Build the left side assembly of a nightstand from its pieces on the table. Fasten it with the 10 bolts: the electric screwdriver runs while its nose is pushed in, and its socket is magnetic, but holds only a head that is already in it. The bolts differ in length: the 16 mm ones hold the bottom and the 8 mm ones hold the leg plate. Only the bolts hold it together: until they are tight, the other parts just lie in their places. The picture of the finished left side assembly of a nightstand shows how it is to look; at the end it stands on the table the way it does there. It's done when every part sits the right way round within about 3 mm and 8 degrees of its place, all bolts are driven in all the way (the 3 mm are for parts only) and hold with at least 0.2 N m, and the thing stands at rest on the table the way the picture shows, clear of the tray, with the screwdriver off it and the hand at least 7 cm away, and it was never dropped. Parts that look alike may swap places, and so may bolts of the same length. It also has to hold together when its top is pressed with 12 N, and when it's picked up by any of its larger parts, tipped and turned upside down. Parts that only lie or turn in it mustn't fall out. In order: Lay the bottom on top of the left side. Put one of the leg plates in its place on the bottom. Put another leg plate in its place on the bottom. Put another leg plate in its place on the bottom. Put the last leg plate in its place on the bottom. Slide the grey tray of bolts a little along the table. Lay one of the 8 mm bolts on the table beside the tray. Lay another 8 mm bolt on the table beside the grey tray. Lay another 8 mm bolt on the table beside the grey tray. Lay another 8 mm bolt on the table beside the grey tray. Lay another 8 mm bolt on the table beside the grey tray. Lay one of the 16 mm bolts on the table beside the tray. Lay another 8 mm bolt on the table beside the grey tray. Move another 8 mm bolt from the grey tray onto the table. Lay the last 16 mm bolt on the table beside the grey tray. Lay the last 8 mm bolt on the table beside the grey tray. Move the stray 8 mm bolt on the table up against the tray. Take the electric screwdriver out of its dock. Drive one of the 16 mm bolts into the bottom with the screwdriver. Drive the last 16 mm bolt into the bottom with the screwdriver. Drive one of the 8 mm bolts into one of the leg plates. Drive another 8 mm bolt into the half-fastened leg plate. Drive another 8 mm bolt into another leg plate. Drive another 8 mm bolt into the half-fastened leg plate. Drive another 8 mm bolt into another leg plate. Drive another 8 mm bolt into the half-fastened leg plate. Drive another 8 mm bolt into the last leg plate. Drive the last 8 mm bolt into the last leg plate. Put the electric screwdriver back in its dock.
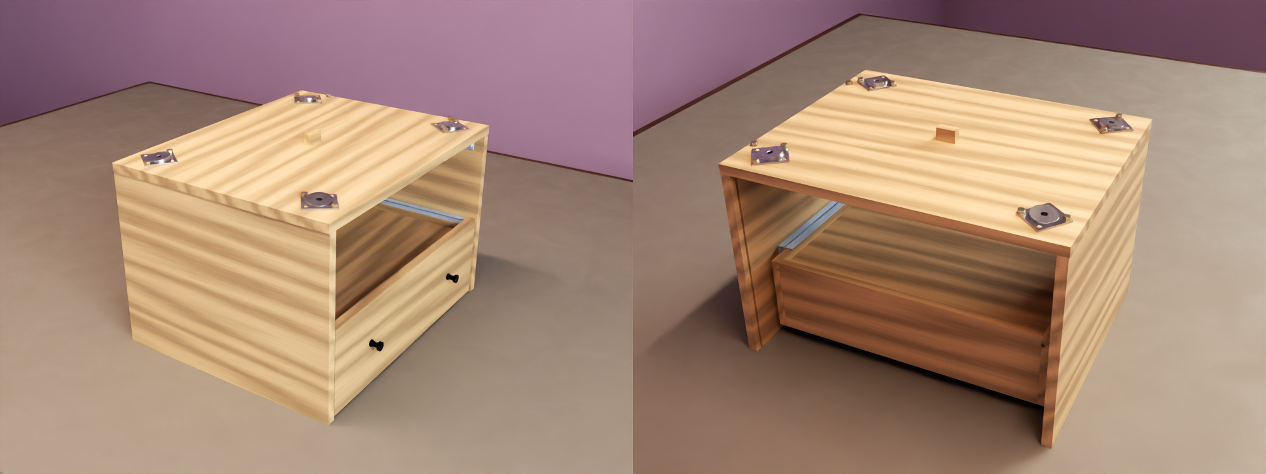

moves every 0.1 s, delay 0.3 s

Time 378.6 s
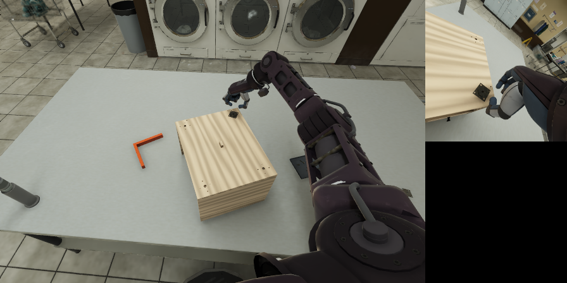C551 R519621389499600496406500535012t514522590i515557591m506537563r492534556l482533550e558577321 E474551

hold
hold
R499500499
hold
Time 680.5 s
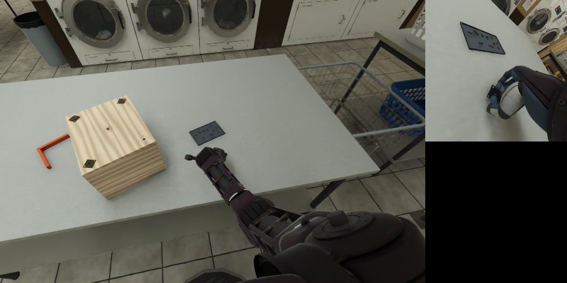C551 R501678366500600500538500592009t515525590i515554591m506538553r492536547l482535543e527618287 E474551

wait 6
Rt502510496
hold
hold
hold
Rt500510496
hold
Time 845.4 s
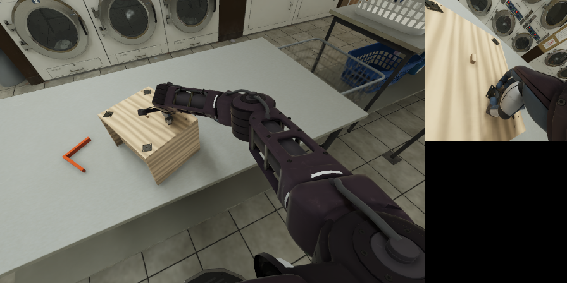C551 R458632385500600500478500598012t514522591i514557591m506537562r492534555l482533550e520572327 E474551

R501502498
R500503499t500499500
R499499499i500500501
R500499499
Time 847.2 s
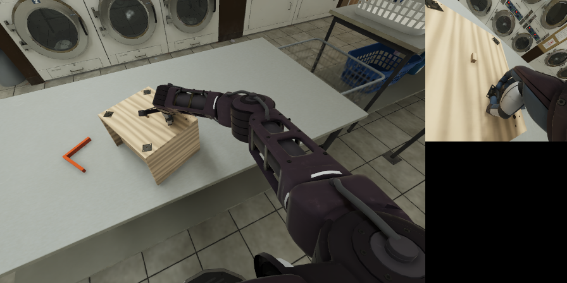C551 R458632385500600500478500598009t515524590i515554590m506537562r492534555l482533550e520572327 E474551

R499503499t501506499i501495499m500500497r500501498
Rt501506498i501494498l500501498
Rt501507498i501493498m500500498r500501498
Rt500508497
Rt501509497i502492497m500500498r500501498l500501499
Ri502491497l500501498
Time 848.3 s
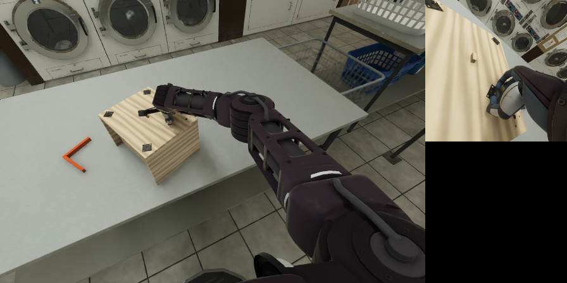C551 R458632385500600500478500598009t515524590i516554591m506538553r492536548l482535543e520572327 E474551

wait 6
Re497539484
R500502499
R505499501
R503495500
R500491499
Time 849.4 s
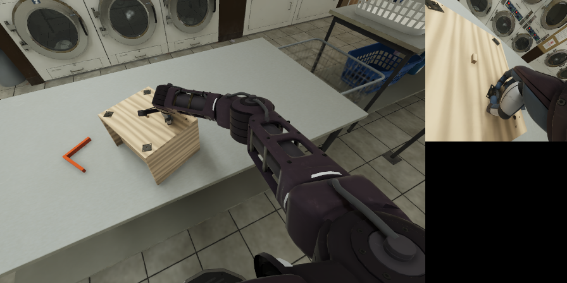C551 R456632384499600501477499597009t515524590i516554591m506538553r492536547l482535543e519576325 E474551

R500490499i501491495
R499493499
hold
hold
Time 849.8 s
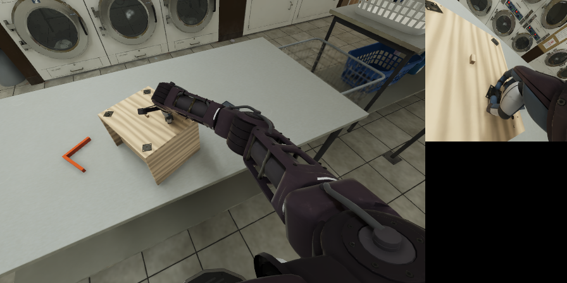C551 R458630385500600500478500598008t515525590i516554592m506538553r492536547l482535543e520581323 E474551

hold
hold
Rt502510496
hold
hold
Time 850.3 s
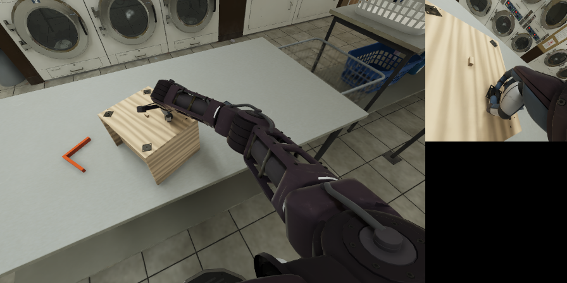C551 R458629385500600500478500598009t515524590i516554591m506538553r492536547l482535543e520580323 E474551

Ri501491496
hold
hold
R500499498
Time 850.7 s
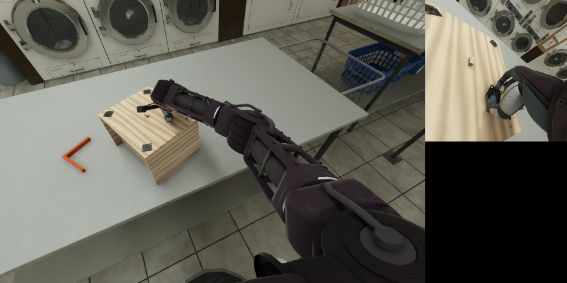C551 R458629385500600500478500598009t515524591i516553591m506538553r492536547l482535543e520580323 E474551

hold
hold
hold
hold
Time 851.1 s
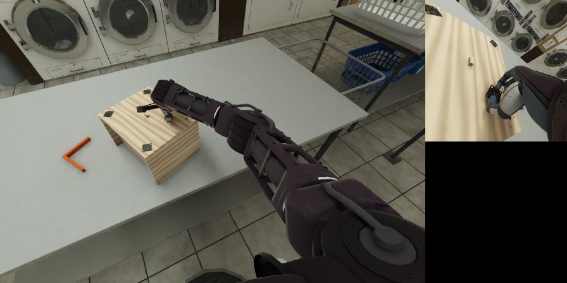C551 R458629385500600500478500598009t516524591i515554591m506538553r492536547l482535543e520580323 E474551

hold
R503499499500501500500
R509499499500504500500
R515499498500506500500
R517498498501507500500
R516498498500507500500
R516499498500507500500t500510495
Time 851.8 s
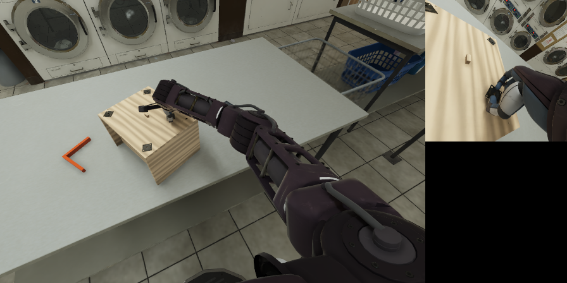C551 R461629385500600500482500598009t516524591i515554591m506538553r492536547l482535543e521581323 E474551

R516498499500507500500
R515498498500507500500
R515498498500506500500
R516499498500506500500
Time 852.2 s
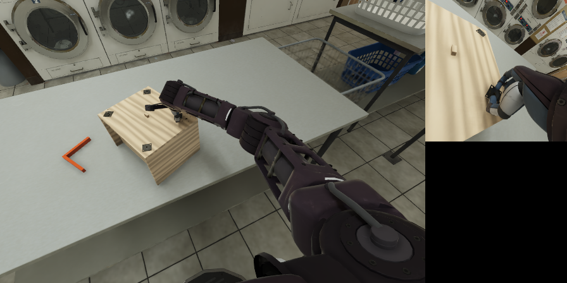C551 R468628385500600501492499600009t515524591i515554591m506538553r492536547l482535543e527582324 E474551

R516498498500507500500
R516498498500507500500
R513499499500506499500
R506499499
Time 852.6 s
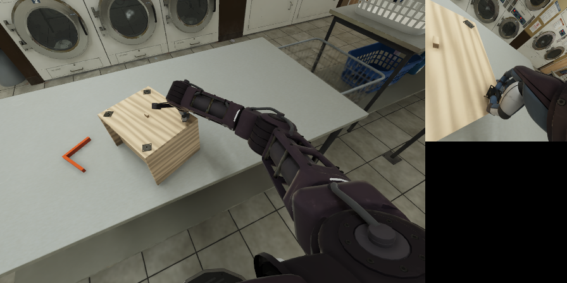C551 R475628384499600500502500600008t515524591i515554591m506538553r492536547l482535543e532583323 E474551

hold
hold
hold
hold
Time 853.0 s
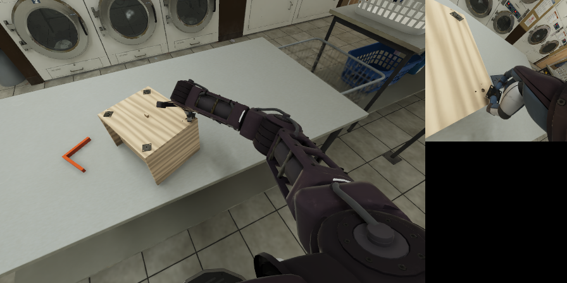C551 R479628384500600501508500600008t515524591i515554591m506538553r492536547l482535543e535583323 E474551

hold
hold
Rt501510496
hold
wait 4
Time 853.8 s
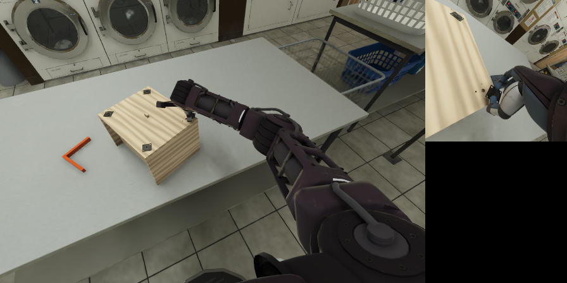C551 R479628384500600500508500600008t515524591i515554591m506538553r492536547l482535543e535583323 E474551

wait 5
R499500499500500501500
R495501499
R491503500500501502500
R489503500501501502500
R490503500501501502500t502510495
R493504500
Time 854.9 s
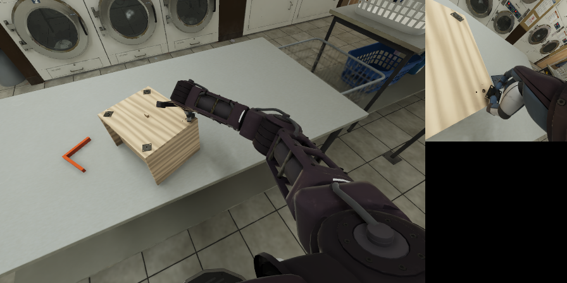C551 R478628385499600500508500600008t515524591i515554591m506538553r492536547l482535543e534583323 E474551

R497504500500500501500
R498502499
hold
hold
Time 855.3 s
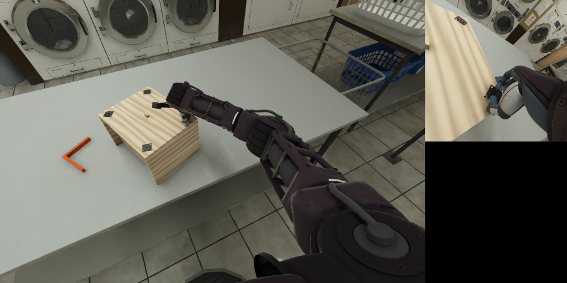C551 R474630385496600501509500600008t516524591i515554591m506538553r492536547l482535543e531584323 E474551

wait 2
Rt500510495
Rt500508497i501493497
R500500498t500506497i501495497
R500501498t500505498i500496498
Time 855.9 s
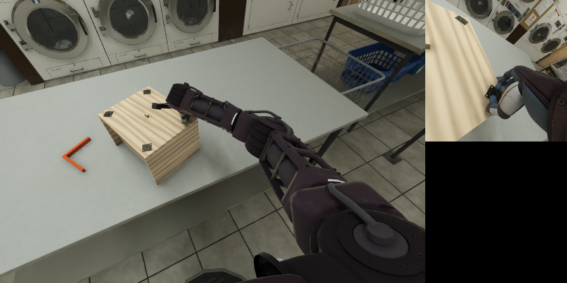C551 R474631385496600501509500600008t516524591i515554591m506538553r492536547l482535543e530584323 E474551

R500502498t500504498
R499501499t500503499i500497499
R499501499m500500501
R499501499i500498499m500499501r500499501l501500501
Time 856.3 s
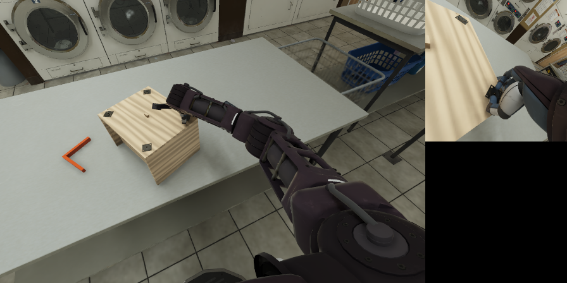C551 R474631385496600501509500600009t515524591i515554591m506538553r492536547l482535543e531585323 E474551

R499502498t500502499m500499502l501499501
R499499498r500499502l500499502
Rm500500502
Rl500500501
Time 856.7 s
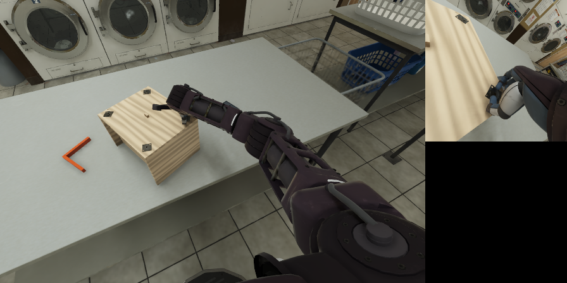C551 R474632385496600501509500600009t515524591i515554591m506538554r492536548l482535543e530585322 E474551

Ri500497499
hold
hold
hold
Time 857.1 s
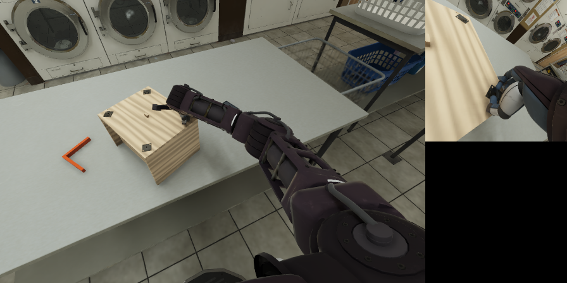C551 R474632385496600501509500600008t515524590i515554591m506537556r492535550l482534545e530585322 E474551

Rr500500501
hold
Rm500500501
Rl500500501
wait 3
R500499499500498500500
R500500499500496500500
R501500499
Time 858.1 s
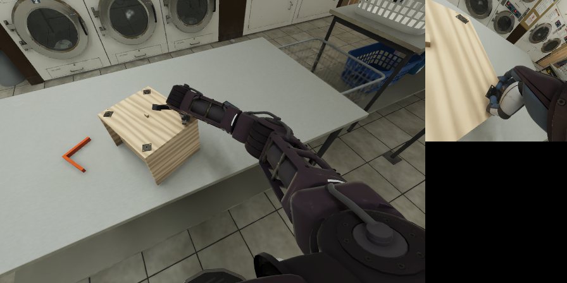C551 R474631385496600501509500600008t515524590i515554591m506537557r492535551l482534546e530585322 E474551

hold
R501499499
R501499500
hold
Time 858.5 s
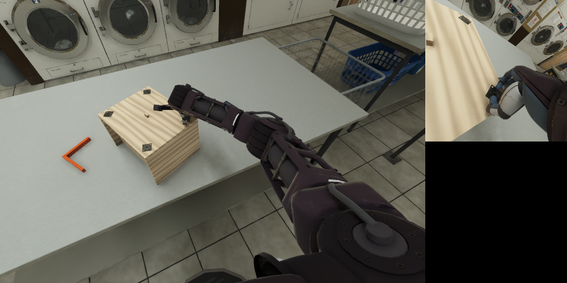C551 R474632385496600500506500600008t515524590i515554591m506537557r492535551l482534546e531585322 E474551

R500500499
hold
hold
hold
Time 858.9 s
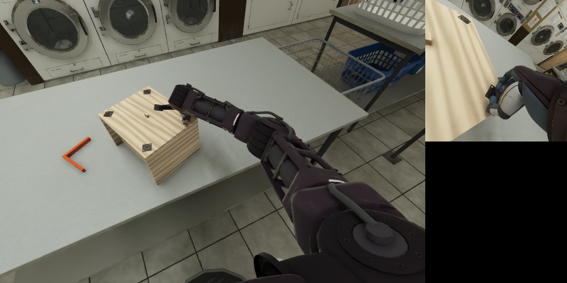C551 R474632385496600500506500600008t515524591i515553591m506537557r492535551l482534546e532585322 E474551

hold
hold
hold
Rt500501500i500499500
Rt500499500i500501500
Rt500498500i500502500
Rt500498500
Ri500502500m500500501r500500501
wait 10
R499496498
R500492498
R502490499m500500502r500499501l500499502
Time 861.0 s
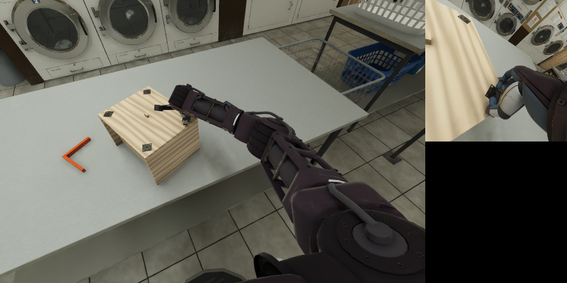C551 R474632385496600500506500600012t515522590i515556591m506537558r492535552l482534546e532585322 E474551

R506490499t499500500m500499503r500499503l500499503
R510490499m500499503
R512490499r500500502l500500502
R509493499m500500501r500500501
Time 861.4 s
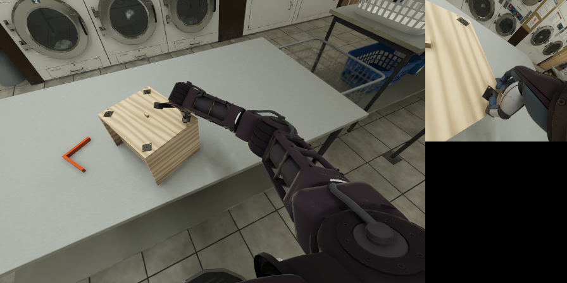C551 R475629385496600500506500600012t515522590i515556591m506537559r492534552l482533547e532584323 E474551

Rm500500501r500500501
hold
hold
hold
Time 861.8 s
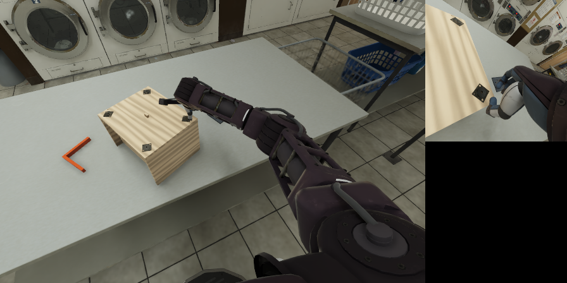C551 R479626385495600500506500600011t514522590i515556591m506536561r492534555l482533550e537583323 E474551

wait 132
Re503490505
Re505480509
R499499499e505476510
Re504476509
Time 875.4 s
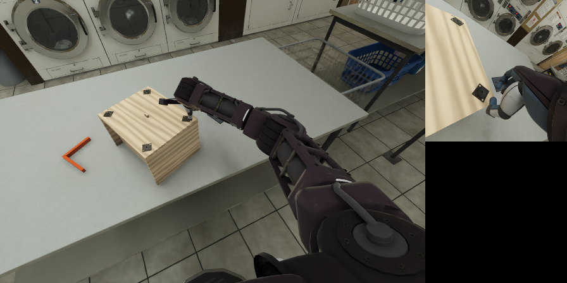C551 R479626385496600500506500600011t514522590i515556591m506536562r492534555l482533550e537583323 E474551

Re502476508
Re501475507
R500499498e499475507
Re497475506
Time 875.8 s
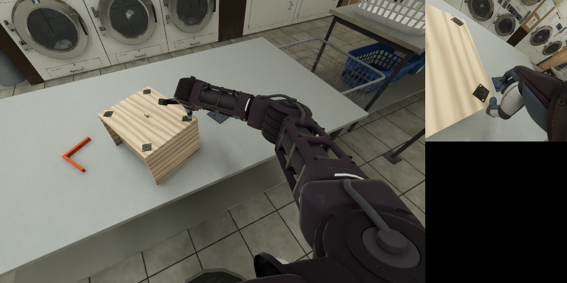C551 R479626385496600501506500600011t514522590i515556591m506536562r492534555l482533550e538574327 E474551

Re495475505
Re493475504
Re492476503
Re493483502
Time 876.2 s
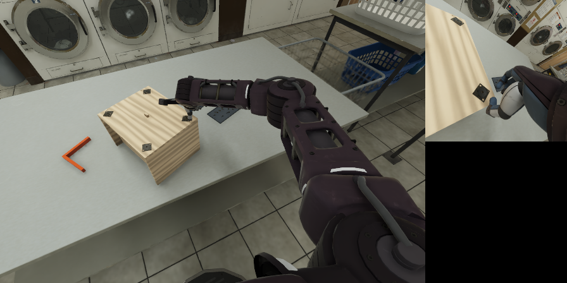C551 R479626385496600501506500600011t514522590i515556591m506536562r492534555l482533550e538564330 E474551

R500499499
hold
hold
hold
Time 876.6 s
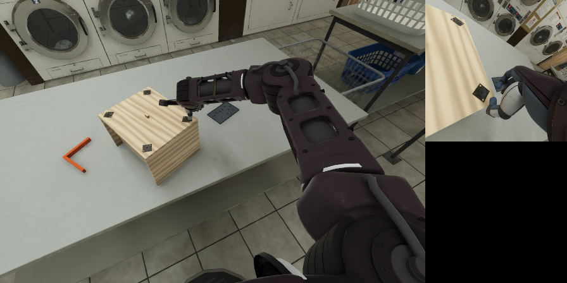C551 R479627385496600500506500600011t514522590i515556591m506536562r492534555l482533550e535556331 E474551

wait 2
R499495499
R500482499
R500474499
R499481498
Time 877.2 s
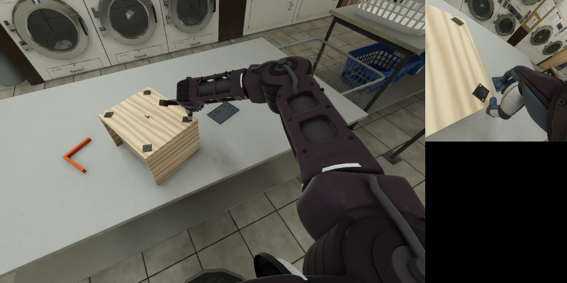C551 R479627385496600500506500600011t514522590i515556591m506536562r492534555l482533550e535555331 E474551

R499493498
hold
hold
hold
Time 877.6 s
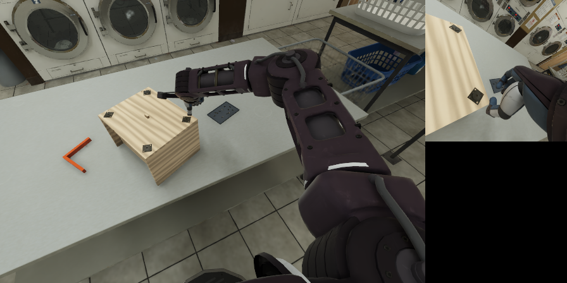C551 R479620385496600500506500600011t514522590i515556591m506536562r492534555l482533550e537552331 E474551

hold
B503498500
B510492500
B520484500
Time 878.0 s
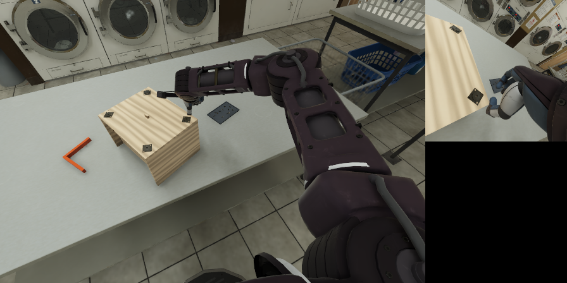C551 R479620385496600500506500600011t514522590i515556591m506536562r492534555l482533550e537552331 E474551

B529477500
B537471500
B544467500
B548463500
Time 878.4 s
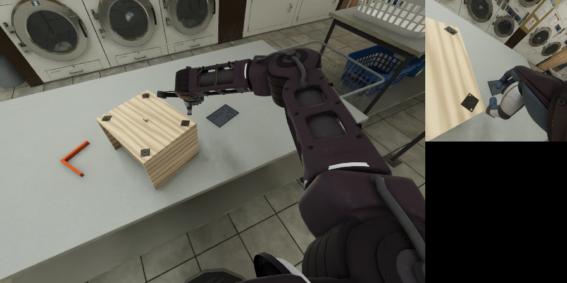C551 R479619386496600501506499600011t514522590i515556591m506536562r492534555l482533550e537552331 E474551

B549462500
B550462500
B547464500
B542467500
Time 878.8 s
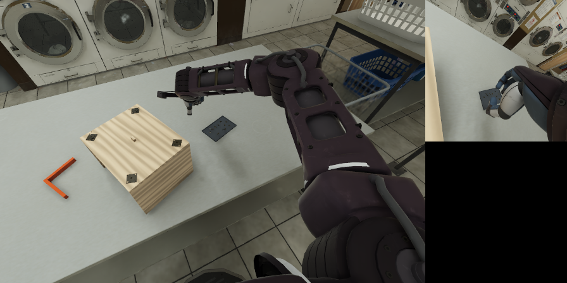C551 R479620385496600500506500600011t514522590i515556591m506536562r492534555l482533550e536552328 E474551

B536472500
B528478499
B519485500
B509493500
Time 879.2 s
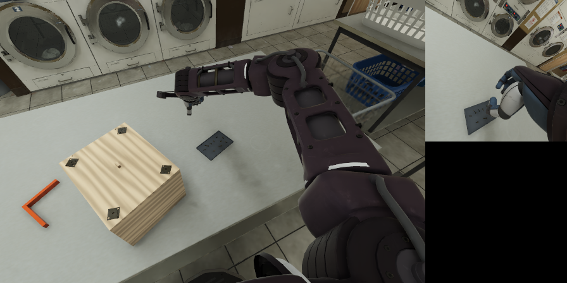C552 R479620385496600500506500600011t514522590i515556591m506536562r492534555l482533550e536552328 E474551

hold
hold
hold
hold
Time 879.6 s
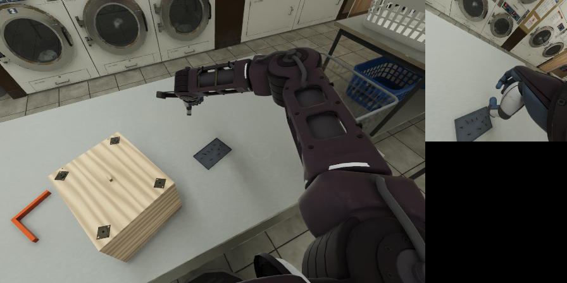C552 R479620384496600500506500600011t514522590i515556591m506536562r492534555l482533550e536551330 E474551

hold
hold
hold
hold
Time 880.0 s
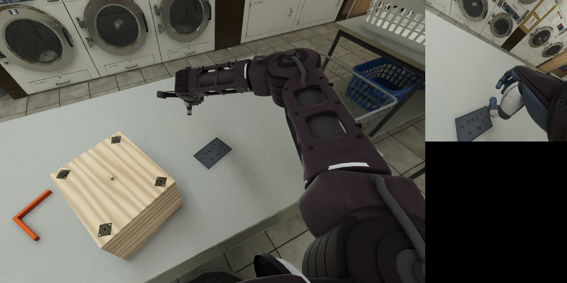C551 R479620385496600500506500600011t514522590i515556591m506536562r492534555l482533550e537552331 E474551

hold
hold
hold
hold
hold
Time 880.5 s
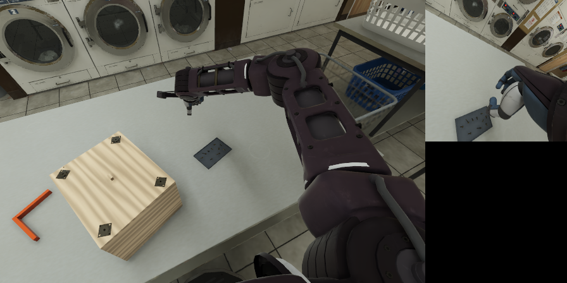C551 R479620385496600500506500600011t514522590i515556591m506536562r492534555l482533550e537552331 E474551

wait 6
R504500499500499500500t500501500
R520505500500494500500t500504499i500496499m500500499r500500499
R536510501500489499500t501509497i501492497m500500498r500500497l500500498
R544513501500486499500t501514494i502487494m500500497l501500498
R543515502501485500500t502517492i503485492m500500497r500500498
R539522501501484500500t502511495i502491496m500500497r500500498l501500498e532506491
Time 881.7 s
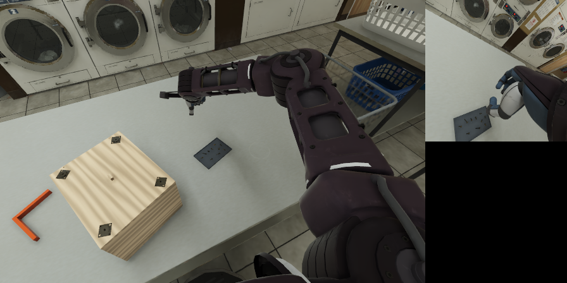C551 R482621386496600500502500600010t514523590i515555591m506536562r492534555l482533550e541552331 E474551

R534528500500483499500t499491504i498508505m500500502r500500502l500500502
R530532500500482499500i498508505m500500504r500500502l500500501
R528536499500481499500
R526537499500482500500t500496502r500500502l500500501
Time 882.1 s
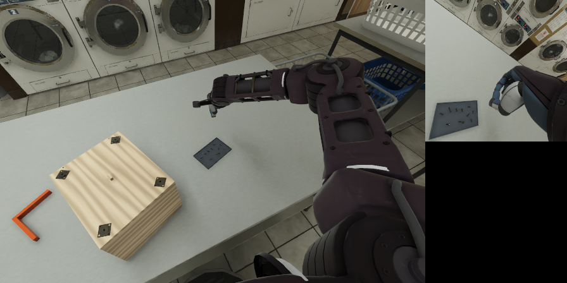C551 R500628387497600500481499598000t515535586i517545587m506536558r492534552l483533548e556555328 E474551

R522536499501484500500i499501500e498516499
R517532500501486499500e497522497
R513528501501488499500
R512527501501488500500
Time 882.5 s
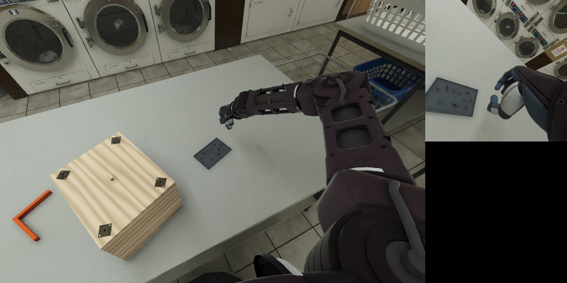C551 R512644386498600498455501589005t514526590i515553592m506536562r492534554l482533549e560560326 E474551

R515531500501487499500
R517534499501486499500
R512525497501490500500
hold
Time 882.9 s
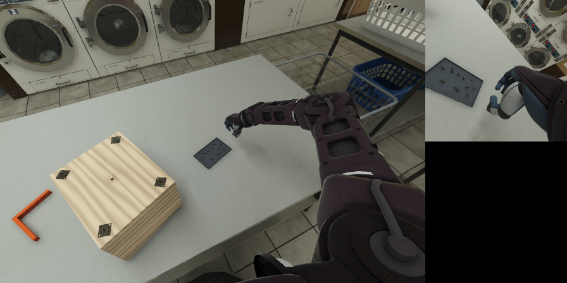C551 R519656387499600499440500580006t515525591i515553592m506536562r492534555l482533550e559572323 E474551

R500500499
hold
hold
hold
